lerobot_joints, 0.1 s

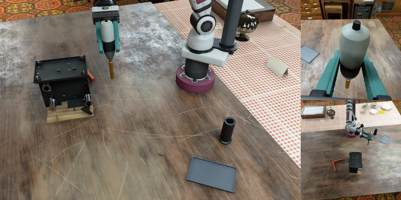R joints 53 15 105 41 88 39, 399 -170 345, 73 50 -47, 56 -83 -1, 37. Camera 1024 250 795, -68 -31 -66, -42 91 1
{"j1.pos": 52.8, "j2.pos": 15.1, "j3.pos": 105.0, "j4.pos": 41.2, "j5.pos": 87.9, "j6.pos": 38.6, "grip.pos": 46}

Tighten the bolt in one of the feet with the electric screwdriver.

{"j1.pos": 54.4, "j2.pos": 16.5, "j3.pos": 101.9, "j4.pos": 47.3, "j5.pos": 79.3, "j6.pos": 46.2, "grip.pos": 0}
